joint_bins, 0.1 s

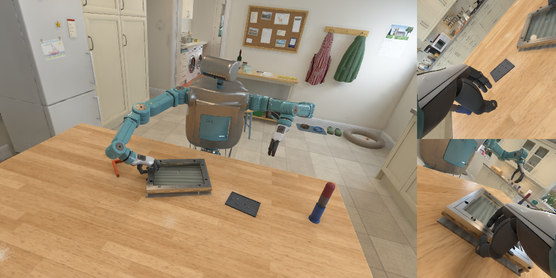R joints 96 42 -99 39 144 -96 -104, 558 -327 794, -17 20 -96, -14 96 23, 14, tips 17 26 106, 17 67 108, 6 43 74. L joints 115 71 -85 119 85 -68 26, 522 270 958, 0 0 -100, -91 42 0, 30, tips 15 -24 124, 24 -70 125, 7 -69 125. Torso joints 171. Base. Camera 1429 -112 1501, -87 5 -48, 1 99 10

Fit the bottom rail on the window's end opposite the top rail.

128 128 128 129 128 128 129 38 128 128 128 128 128 128 128 128 128 128 128 128 128 128 128 128 82 128 128 128 128 128 128 128 128 128 128 128 128 128
